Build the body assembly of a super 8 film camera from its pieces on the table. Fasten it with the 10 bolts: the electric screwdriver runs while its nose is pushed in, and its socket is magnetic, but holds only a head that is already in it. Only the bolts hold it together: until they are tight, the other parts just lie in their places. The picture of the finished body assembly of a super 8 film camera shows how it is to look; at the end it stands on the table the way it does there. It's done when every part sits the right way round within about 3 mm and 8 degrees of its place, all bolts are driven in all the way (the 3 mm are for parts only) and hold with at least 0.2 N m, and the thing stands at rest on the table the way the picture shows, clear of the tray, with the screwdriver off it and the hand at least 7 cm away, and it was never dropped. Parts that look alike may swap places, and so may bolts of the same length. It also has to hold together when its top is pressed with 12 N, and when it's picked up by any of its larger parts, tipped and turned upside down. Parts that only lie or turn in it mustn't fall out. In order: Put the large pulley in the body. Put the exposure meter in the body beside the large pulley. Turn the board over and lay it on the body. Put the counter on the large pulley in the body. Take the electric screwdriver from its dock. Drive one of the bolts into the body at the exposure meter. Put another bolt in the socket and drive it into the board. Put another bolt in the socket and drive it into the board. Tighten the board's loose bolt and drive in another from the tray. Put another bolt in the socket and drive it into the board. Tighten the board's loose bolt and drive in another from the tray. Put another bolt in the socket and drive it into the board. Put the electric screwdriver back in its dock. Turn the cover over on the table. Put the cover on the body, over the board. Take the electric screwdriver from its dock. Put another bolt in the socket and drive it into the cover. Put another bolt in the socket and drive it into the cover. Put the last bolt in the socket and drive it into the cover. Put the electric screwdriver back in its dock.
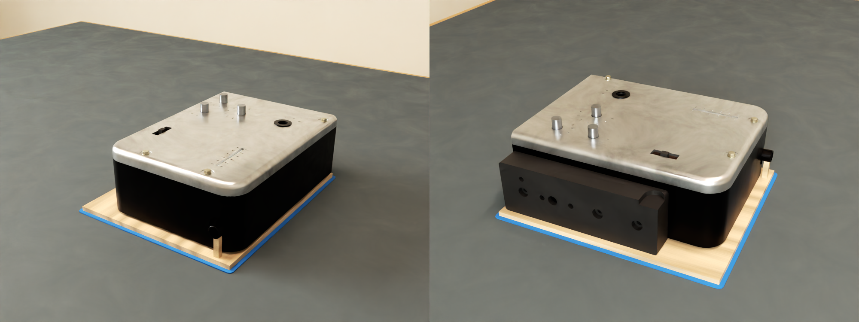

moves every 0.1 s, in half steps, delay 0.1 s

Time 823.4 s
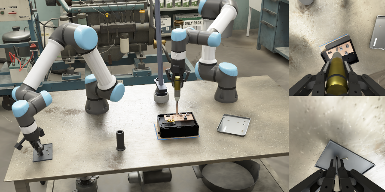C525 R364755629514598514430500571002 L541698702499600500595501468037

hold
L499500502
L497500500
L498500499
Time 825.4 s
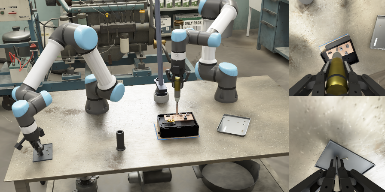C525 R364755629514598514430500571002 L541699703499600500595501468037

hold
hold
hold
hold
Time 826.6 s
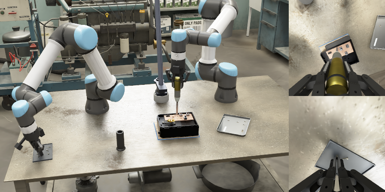C525 R364755629514598514430500571002 L541699703499600500595501468037

L500502500
L500510500
L500514500
hold
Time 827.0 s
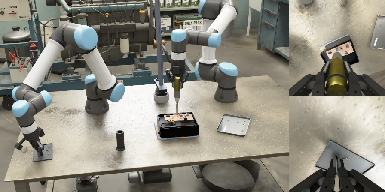C525 R364755629514598514430500571002 L541700702499600500595501468037

hold
hold
hold
hold
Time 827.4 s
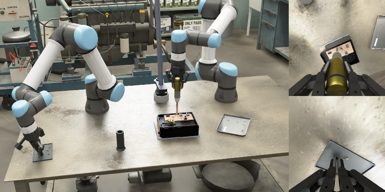C525 R364755629514598514430500571002 L541700702499600500595501468037

hold
hold
hold
hold
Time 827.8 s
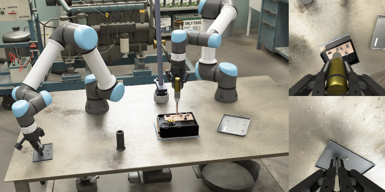C525 R364755629514598514430500571002 L541700702499600500595501468037

hold
hold
hold
hold
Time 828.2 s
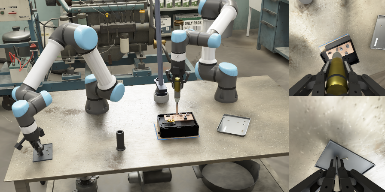C525 R364755629514598514430500571002 L541700702499600500595501468037

hold
L500508503
hold
hold
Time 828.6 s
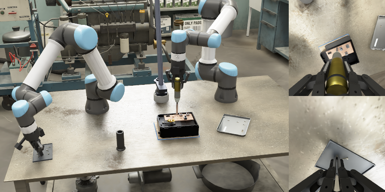C525 R364755629514598514430500571002 L541700702499600500595501468037

L500506500
hold
hold
L500508503
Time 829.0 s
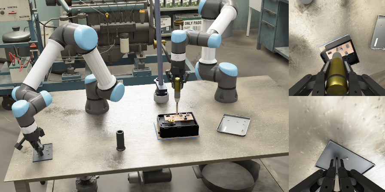C525 R364755629514598514430500571002 L541700702499600500595501468037

hold
hold
hold
hold
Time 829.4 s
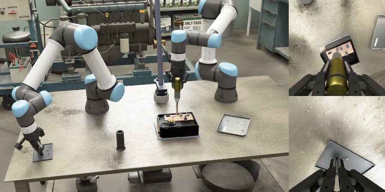C525 R364755629514598514430500571002 L541700703499600500595501468037

hold
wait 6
L500504500
L500496500
L500482500
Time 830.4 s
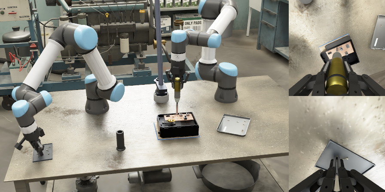C525 R364755629514598514430500571002 L541700702499600500595501468037

L502464501
L502448501
L500456500
L498470499
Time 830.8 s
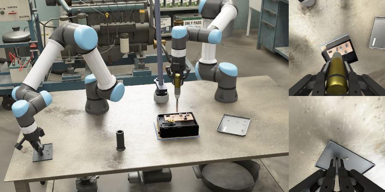C525 R364755629514598514430500571002 L541692703499600500595501468037

hold
L500494500
hold
hold
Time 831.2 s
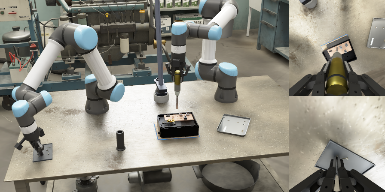C525 R364755629514598514430500571002 L541690703499600500595501468037

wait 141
R500496500
R498480499
R509470502498510503500
R529472515496530512500
R549482525493548520500
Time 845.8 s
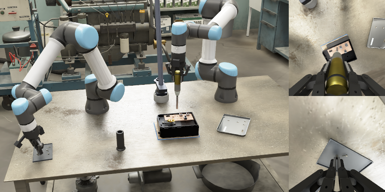C525 R365751630513598512434499575002 L541690703499600500595501468037

R556488528492558524500
R560494531490564525500
R560498531490564525500
R563498533492564527500 L497494500
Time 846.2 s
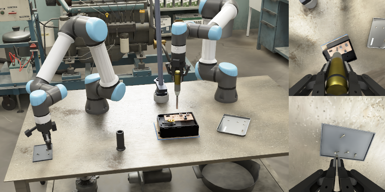C525 R376749635501600504468496595002 L541690703499600500595501468037

R562496535498564526500 L490484497
R563496536502564527500 L473482492500498500500
R565498537508564526500 L445488486500494500500
R563498539512564524500 L425496480500492500500
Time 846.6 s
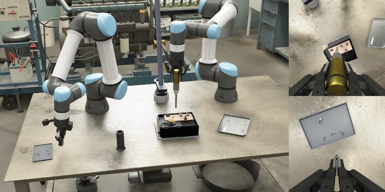C525 R392748644481598506523498597002 L536687701499600500595501469037

R561498539513566523500 L416500478500492500500
R562498538516566522500 L412502480499494502500
R559498535519566522500 L412502480499494502500
R558498532521566519500 L411500477499492502500
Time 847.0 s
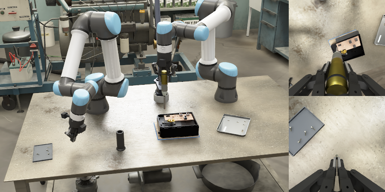C525 R405748652472592527566498575002 L518687697500600500597500474037

R563498533522566514500 L411496474500492503500
R564498534525566510500 L410494476500492503500
R565498537529566505500 L410496479499492502500
R563498539530568503500 L412500480500492500500
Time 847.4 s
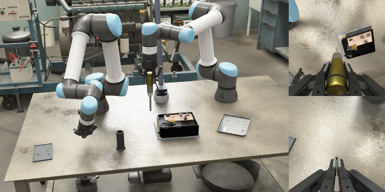C525 R417747659479585549591499540002 L501687693499600500598501479037

R565496537529568502500 L412502480500492500500
R566494538528568499500 L419504481499494502500
R568492540528568496500 L430504486499494502500
R569494541527568491500 L449508491
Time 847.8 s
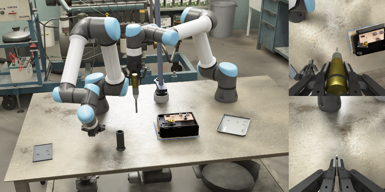C525 R433747668511571570599499486002 L480688688500600500599500486037

R570494537525568484500 L472516496
R570492531523568483500 L491516498
R571490529522570481500 L498508499
R572490528520566480500 L500500500500498500500
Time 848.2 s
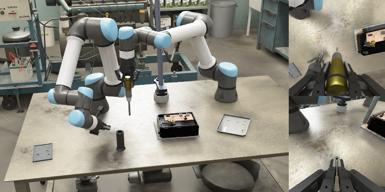C525 R448745676551555566580498440002 L474691687499600500599501487037

R572490531519562482500
R570490531514550485500
R565492530507532490500
R554492524504516495500
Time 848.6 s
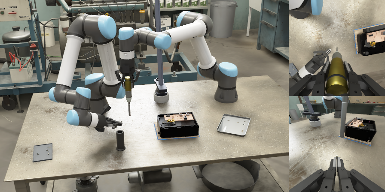C525 R464744683579541547551500414002 L474691687499600500599501488037

R539494518
R523496510
hold
R503498500
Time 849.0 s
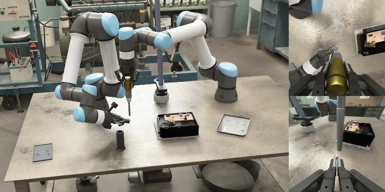C525 R472743687581539544547501412002 L474691688499600500599501488037

hold
hold
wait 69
L500500500500494500500
L499504502500482500500
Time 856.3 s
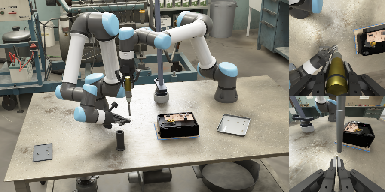C525 R472743687581539543547500412002 L474691687499600500599501488037

L499506504500470500500
L501508506500466500500
L501506506500464500500
L501506506500464500500
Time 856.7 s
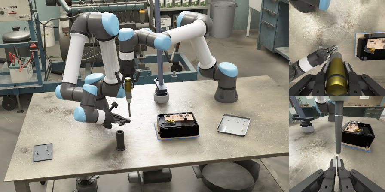C525 R472743687581539543547500412002 L474693688500600499599500510037

L501506506500470500500
L500510503500482500500
L500508500
L500502500500498500500
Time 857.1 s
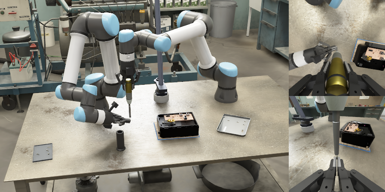C525 R472743687581539543547500412002 L474695689500600499596500528037

hold
hold
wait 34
L500500500
L498500499
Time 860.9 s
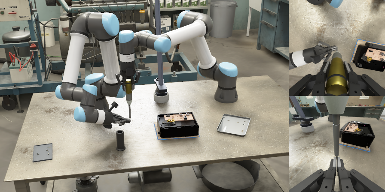C525 R472743687581539543547500412002 L474695689500600499596500529037

L498500499
L498500499
hold
L500500500
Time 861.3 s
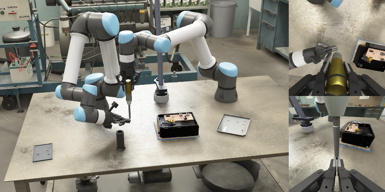C525 R472743687581539543547500412002 L474696689500600499596500529037

hold
L502500501
L502502501
hold
R498498499
L497500500
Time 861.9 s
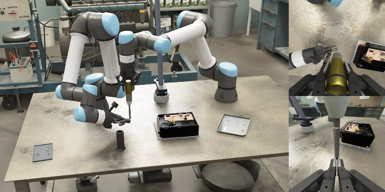C525 R472743687581539543547500412002 L474696689500600499596500529037

hold
L498500499
hold
hold
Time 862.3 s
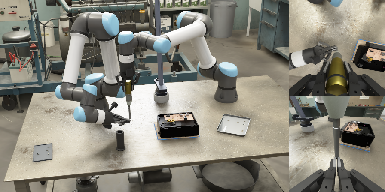C525 R471742687581539543547500412002 L474696689500600499596500529037

hold
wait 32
R502500501500502500514
R502500501500502500503
R500500500
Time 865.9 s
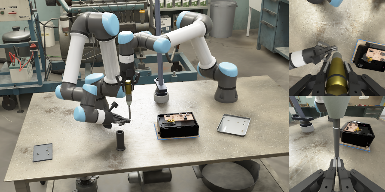C525 R472743687582539543546500411022 L474697689500600500596500529037

L500498500
hold
hold
hold
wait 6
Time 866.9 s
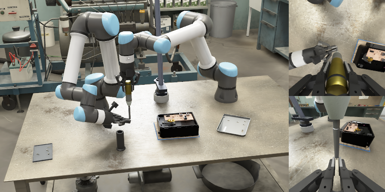C525 R472743687582539543546500411008 L474697689500600499596500529037

hold
hold
hold
hold
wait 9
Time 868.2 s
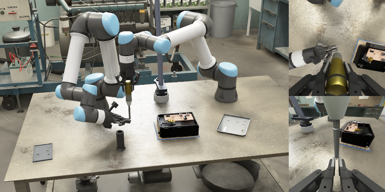C525 R472743687582539543546500411008 L474697689500600499596500529037

hold
hold
hold
hold
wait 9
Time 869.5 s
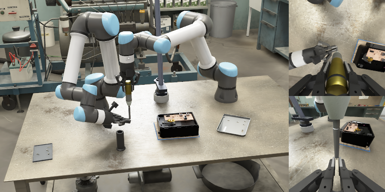C525 R472743687582539543546500411008 L474697689500600499596500529037

hold
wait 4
L500494500
L500480500
R497498498 L506466502
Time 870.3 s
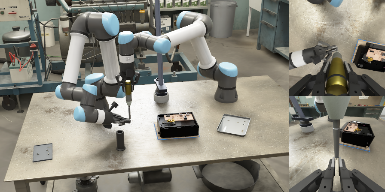C525 R472743687582539543546500411008 L474696689500600499596500529037

R486496492 L525460504
R471492485500498500500 L549462505
R454490477498492503500 L574474506
R439490471494486505500 L591488507
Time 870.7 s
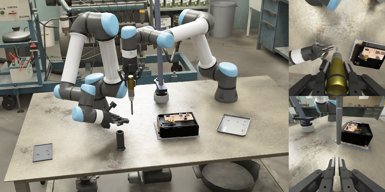C525 R468742685581539543547500412008 L479689690500600499596501529037

R427494467487476510500 L595496508500500500500
R418498465483464515500 L594496506
R413500458480454520500 L591492507
R411502454474448523500 L594490506
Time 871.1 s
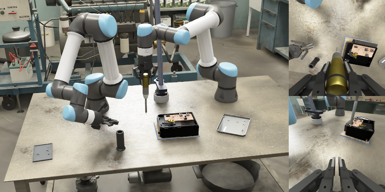C525 R450740677567551554564496424008 L502688691499600499596501529037

R410504456473448525500 L595492505
R409506455473446525500 L596494503
R410508456473446519500 L593494504
R412508457471446515500 L593494504
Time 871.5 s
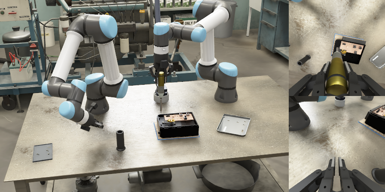C525 R431741668534571561589497454008 L523687692499600499596501529037

R414508454466446512500 L596494506
R415508450464446508500 L599492509
R414506451464446505500 L598492507
R414506454463446502500 L594496506
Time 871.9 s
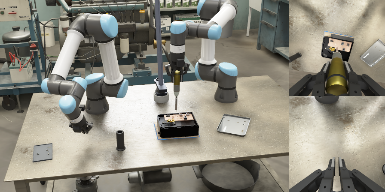C525 R412743658508587549600495492008 L544686694498600499596502529037

R413508456464448500500 L580500504
R413508456464448498500 L562504502
R416506455465446493500 L536514500
R419504455466446489500 L514518498
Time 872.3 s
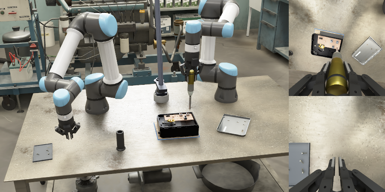C525 R395744649496596529596496526008 L559686694499600499596502529037

R418504459469448484500 L501512498
R412504463470448480500 L498502499
R414504461470448480500
R422504460472450481500
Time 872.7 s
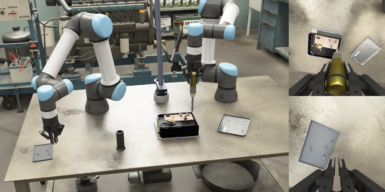C525 R375745639503600503575495566008 L561689694499600499596501529037

R434506462475456480500
R449510468479466484500 L500498500
R471516482487480490500
R489516494494492498500
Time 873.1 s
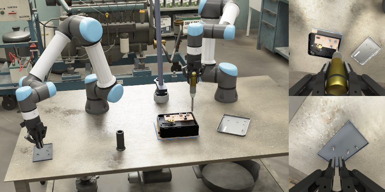C525 R363746633516598491553499585008 L560689694499600499596501529037

R497512498497498500500
hold
R500500500500500500500
L500498500
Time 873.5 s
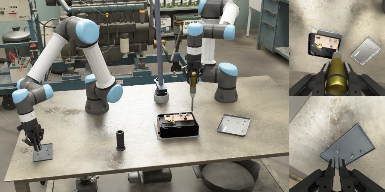C525 R361749632518598489550501587008 L560689694499600499596501529037

hold
hold
hold
hold
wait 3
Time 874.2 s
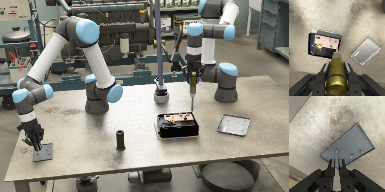C525 R361749632517598489550501587008 L560689694499600499596501529037

hold
hold
hold
hold
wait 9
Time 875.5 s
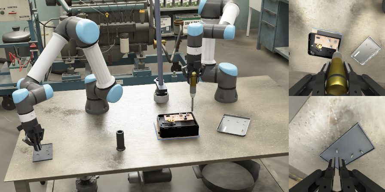C525 R361749632517598489550501587008 L560689694499600499596501529037

hold
hold
hold
hold
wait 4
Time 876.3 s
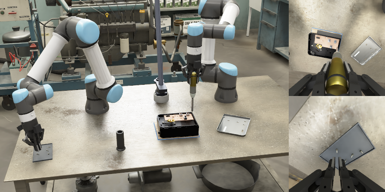C525 R361749632517598489550501587008 L560689694499600499596501529037

hold
hold
hold
hold
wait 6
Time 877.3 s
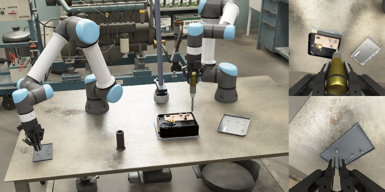C525 R361749632517598489550501587008 L560689694499600499596501529037

hold
hold
hold
hold
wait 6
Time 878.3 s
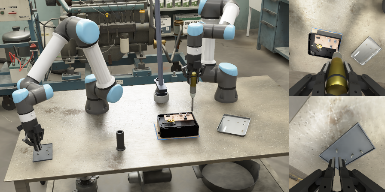C525 R361749632517598489550501587008 L560689694499600499596501529037

hold
hold
hold
hold
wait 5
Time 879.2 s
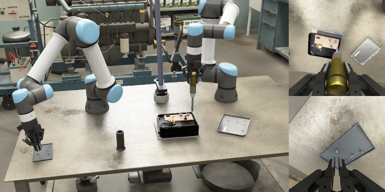C525 R361749632517598489550501587008 L560689694499600499596501529037

hold
hold
hold
hold
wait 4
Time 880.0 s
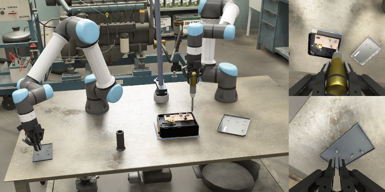C525 R361749632517598489550501587008 L560689694499600499596501529037

hold
hold
hold
hold
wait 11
